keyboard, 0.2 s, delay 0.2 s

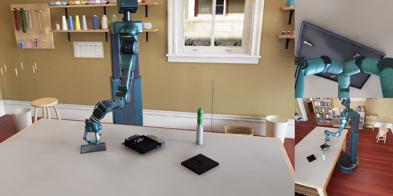R -338 764 1503, -2 100 -1, 100 2 8, 0, tips 0 -10 136, 6 3 135, -8 5 137. Base. Camera 1548, -1 30 95, 100 3 0

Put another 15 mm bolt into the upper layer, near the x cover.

> d12 f1 w9 k4 e2 j2 x1
